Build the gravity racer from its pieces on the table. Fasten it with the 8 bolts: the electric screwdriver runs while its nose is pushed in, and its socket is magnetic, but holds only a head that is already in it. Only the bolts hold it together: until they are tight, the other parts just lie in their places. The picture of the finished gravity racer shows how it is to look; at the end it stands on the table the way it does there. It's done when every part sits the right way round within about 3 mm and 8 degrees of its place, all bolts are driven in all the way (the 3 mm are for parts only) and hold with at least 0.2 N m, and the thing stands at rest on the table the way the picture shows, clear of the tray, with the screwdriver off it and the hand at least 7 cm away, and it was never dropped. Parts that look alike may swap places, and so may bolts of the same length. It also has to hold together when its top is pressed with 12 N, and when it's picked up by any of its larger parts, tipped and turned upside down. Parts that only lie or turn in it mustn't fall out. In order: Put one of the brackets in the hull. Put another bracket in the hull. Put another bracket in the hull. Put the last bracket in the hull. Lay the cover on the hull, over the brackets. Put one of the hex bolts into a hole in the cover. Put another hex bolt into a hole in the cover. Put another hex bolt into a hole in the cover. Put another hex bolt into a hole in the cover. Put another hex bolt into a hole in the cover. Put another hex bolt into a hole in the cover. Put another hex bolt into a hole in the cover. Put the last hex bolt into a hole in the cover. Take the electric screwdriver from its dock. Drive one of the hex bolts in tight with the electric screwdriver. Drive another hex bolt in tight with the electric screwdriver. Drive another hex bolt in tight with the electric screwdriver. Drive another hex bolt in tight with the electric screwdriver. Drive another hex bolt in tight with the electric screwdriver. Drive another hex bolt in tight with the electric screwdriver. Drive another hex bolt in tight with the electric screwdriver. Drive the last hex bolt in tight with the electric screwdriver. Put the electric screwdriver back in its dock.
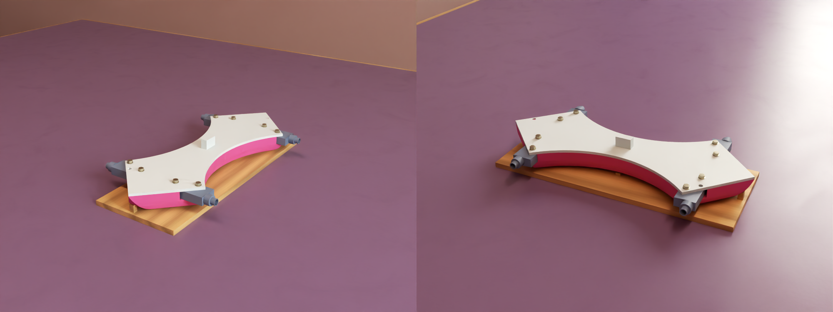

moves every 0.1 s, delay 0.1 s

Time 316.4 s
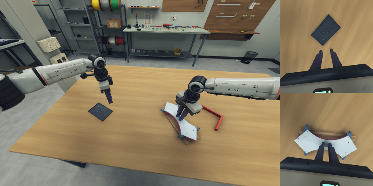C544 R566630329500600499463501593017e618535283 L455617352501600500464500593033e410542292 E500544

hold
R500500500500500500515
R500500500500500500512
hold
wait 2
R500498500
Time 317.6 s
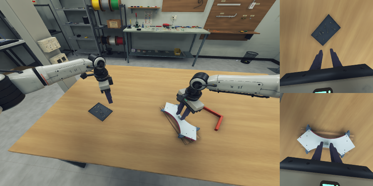C544 R566625329500600499463501593029e619533282 L455617352501600500464500593033e410542292 E500544

R499494500
hold
hold
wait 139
L499501499500501499497
L498504497500505497500
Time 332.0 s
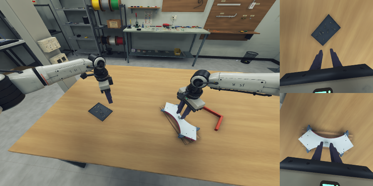C544 R566623329500600499463501593029e619532282 L455617352501600500464500593033e409543292 E500544

L496508495500511494507
L493513491500519491500
L490518487500523488500
L490520488502524487500
L492520489502521488500
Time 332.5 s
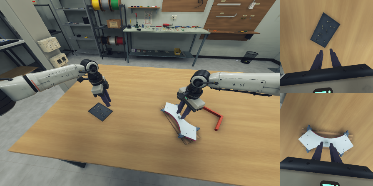C544 R566623329500600499463501593029e619532282 L452624348516599498495503600030e399549285 E500544

L495517492502514492500
L496512496501508495500
L499505498
L500501500500501500500
L500500500
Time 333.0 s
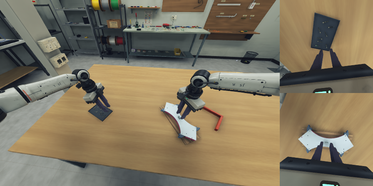C544 R566623329500600499463501593029e619532282 L450630345527596496514500599030e397552282 E500544

hold
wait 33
L500500500500500500479
L501503500
L501506501500499500500
L501509502
